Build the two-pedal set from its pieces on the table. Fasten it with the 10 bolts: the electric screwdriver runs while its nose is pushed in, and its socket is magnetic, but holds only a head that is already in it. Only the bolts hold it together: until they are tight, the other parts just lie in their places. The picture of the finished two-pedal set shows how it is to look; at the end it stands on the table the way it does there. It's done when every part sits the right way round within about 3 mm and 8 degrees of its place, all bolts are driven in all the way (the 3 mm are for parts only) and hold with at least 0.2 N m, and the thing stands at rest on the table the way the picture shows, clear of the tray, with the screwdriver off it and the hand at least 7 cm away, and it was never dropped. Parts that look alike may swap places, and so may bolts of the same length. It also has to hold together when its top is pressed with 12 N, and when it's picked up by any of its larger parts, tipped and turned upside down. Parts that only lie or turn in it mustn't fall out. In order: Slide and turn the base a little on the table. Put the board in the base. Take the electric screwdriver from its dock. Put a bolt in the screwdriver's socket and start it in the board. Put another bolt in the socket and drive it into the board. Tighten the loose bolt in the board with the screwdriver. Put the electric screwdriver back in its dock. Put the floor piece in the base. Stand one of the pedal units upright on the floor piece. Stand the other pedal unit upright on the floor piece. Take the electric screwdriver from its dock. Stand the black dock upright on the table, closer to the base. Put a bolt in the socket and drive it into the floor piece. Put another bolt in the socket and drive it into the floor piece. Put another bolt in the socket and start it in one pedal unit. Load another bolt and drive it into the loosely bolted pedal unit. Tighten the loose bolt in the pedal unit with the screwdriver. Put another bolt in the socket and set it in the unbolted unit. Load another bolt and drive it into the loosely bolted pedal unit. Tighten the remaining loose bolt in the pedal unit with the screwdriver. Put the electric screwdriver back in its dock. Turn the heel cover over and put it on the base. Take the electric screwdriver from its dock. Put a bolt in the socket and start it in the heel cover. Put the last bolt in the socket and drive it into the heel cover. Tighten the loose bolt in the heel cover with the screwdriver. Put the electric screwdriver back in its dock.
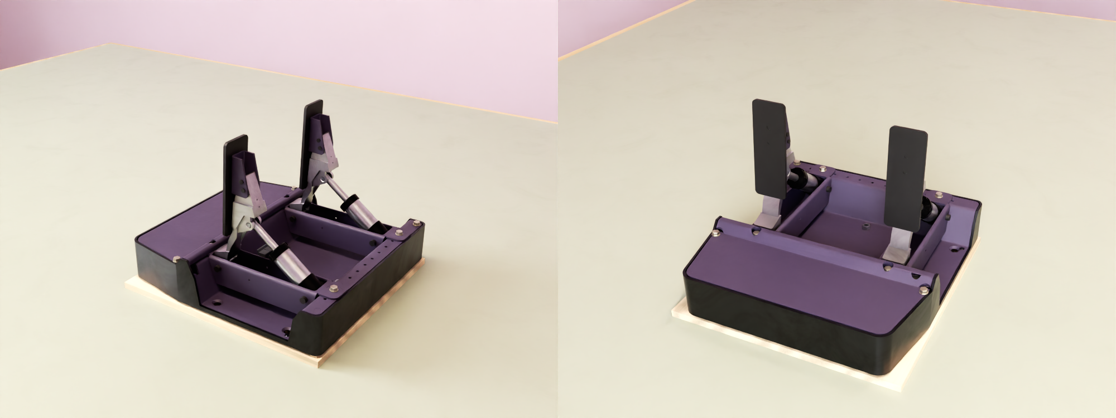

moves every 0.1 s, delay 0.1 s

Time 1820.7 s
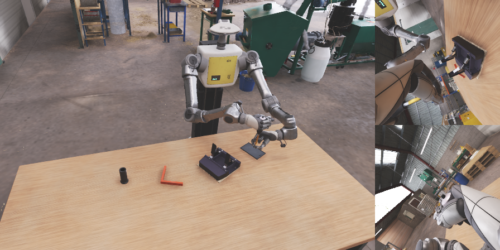C536 R621684526598496519518497402000t522561616i521538577m506537577r490533571e516729602 L605730522434523429573503432000t519456622i520444623m507452569r489454561e653717626

Rm501508484 Lt498495498
Ri501512485 Lt498495498
Lt498495498
Lt498495498
Lt498495498
Lt498495498
Lt498495498
Lt498495498
Lt498495498
Lt498495498
Lt498495498
Lt498495498
Rm500508484 Lt498495498
L500497502t498495498
L501495503t498495498
L501493503t498495498
L500491503t498495498
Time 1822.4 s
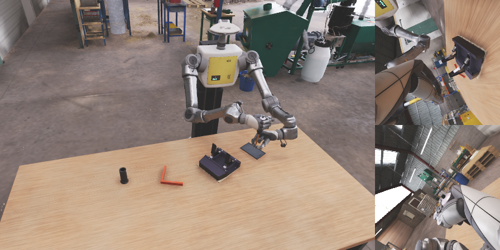C536 R622684526598496519518497402000t522561616i521538577m506537577r490533571e516729602 L606729523434523429574503432000t519456622i520444623m507452569r489454561e653717627

L500492503t498495498
Lt498495498
Lt498495498
Lt498495498
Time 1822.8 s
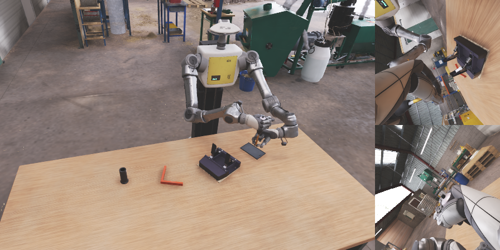C536 R622684526598496519518497402000t522561616i521538577m506537577r490533571e516729602 L606727523434523429574503432000t519456622i520444623m507452569r489454561e654717627

Lt498495498
Ri500512484 Lt498495498
Lt498495498
Lt498495498
L499499501t498495498
Ri501512484 Lt498495498
L499499501t498495498
L499499501t498495498
Lt498495498
Lt498495498
Lt498495498
Lt498495498
Lt498495498
Lt498495498
Lt498495498
Lt498495498
Rr500510486 Lt498495498
Ri502512484 L499498502t498495498
L499497502t498495498
L498497502500495499500t498495498e504506506
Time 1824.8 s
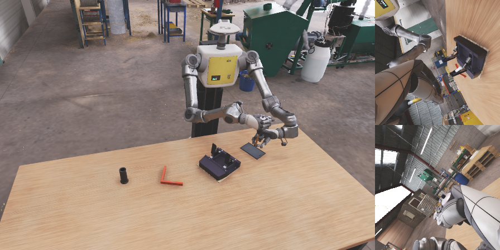C536 R622684526598496519518497402000t522561617i521538577m506537577r490533571e516729602 L606727523434523429573503432000t519456622i520444623m507452569r489454561e653717627

L498498502500489499500t498495498
L499499503500495500500t498495498
L501498501499507501500t498495498
L502498499499515500500t498495498
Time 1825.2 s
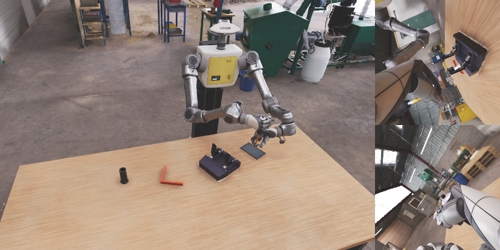C536 R622684526598496519518497402000t522561617i521538577m506537577r490533571e516729601 L606727523438524425578502437000t519456622i520444623m507452569r489454561e655719628

L501499499500516500500t498495498
L499498501500506500500t498495498
Rr500511487 L498497503500493500500t498495498
Ri501512484 L499497505500490499500t498495498
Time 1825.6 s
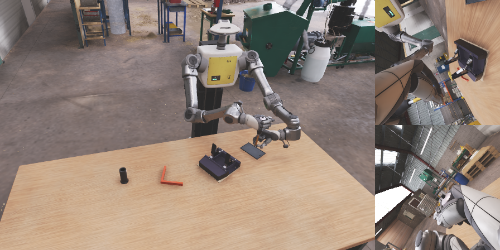C536 R621684526598496518518497402000t522561617i521538577m506537577r490533571e516729601 L606727522429523434568502427000t519456622i520444623m507452569r489454561e654714624

L500497504500495500500t498495498
Lt498495498
Lt498495498
Lt498495498
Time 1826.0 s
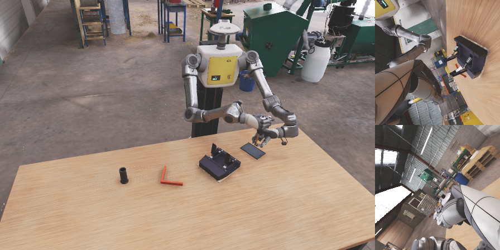C536 R622684526598496519518497402000t522561617i521538577m506537577r491533571e516729601 L606726523434523429573502432000t519456622i520444623m507452569r489454561e655716626

Lt498495498
Lt498495498
L499500502t498495498
L499503502t498496498
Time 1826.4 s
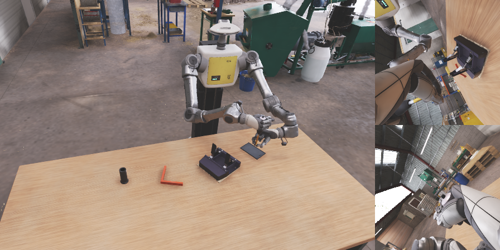C536 R622684526598496519518497402000t522561617i521538577m506537577r491533571e516729601 L606726523433523429573502432000t519456622i520444623m507452569r489454561e654717626

L499505502t498496498i501504497m500500501
L499505502t498496499i501503498
L499504502t498496498r500500501
Rr499511487 L500504502t498496498
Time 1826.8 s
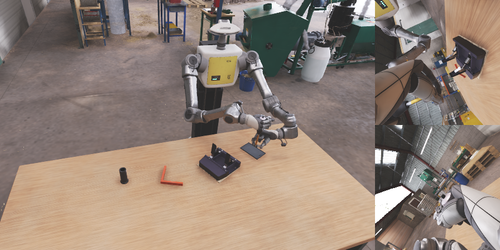C536 R622684526598496519518497402000t522561617i521538577m506537577r491533571e516729601 L606729523433523429573502432000t519456622i520444623m507452569r489454561e654717627

L500503502t498496498
L500502502t498496498m500500501
L499500502t498496498
Lt498496498
